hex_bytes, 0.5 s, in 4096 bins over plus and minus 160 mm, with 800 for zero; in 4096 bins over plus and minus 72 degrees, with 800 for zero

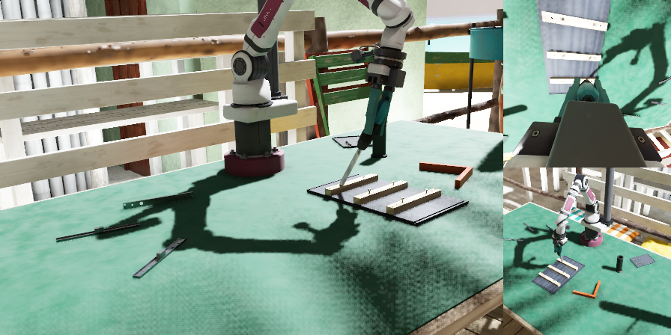R 258 237 1142, -22 97 -9, -75 -23 -62, 27. Camera 396, -1 26 96, 100 5 0

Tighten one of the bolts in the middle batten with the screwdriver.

800800800800800800FFF
